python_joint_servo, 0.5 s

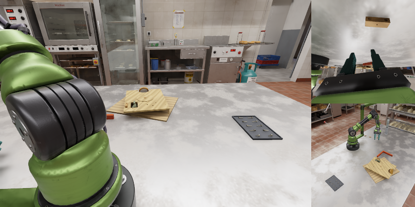R joints -54 51 38 97 -83 107 123, 149 322 36, 37 -56 -74, 71 68 -17, 46. Camera -174 -122 314, 90 -2 -43, -3 -100 -1
arm.servo_j([-0.940, 0.885, 0.658, 1.699, -1.450, 1.864, 2.143])
arm.gripper.move(0.046)

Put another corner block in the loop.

arm.servo_j([-0.827, 0.837, 0.779, 1.742, -1.403, 1.729, 1.566])
